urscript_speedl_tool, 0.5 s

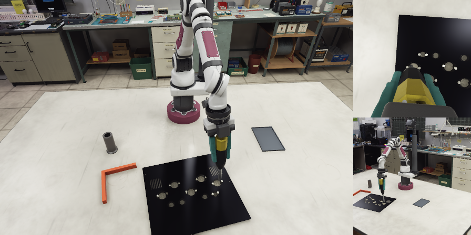R 121 515 450, 11 98 -16, -97 8 -22, 33. Camera 675, -2 62 78, 100 3 0

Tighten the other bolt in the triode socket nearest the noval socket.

speedl(in_tool([0.000, -0.031, 0.011, -0.11, -0.01, -0.02]), a=5)
rq_move(254)
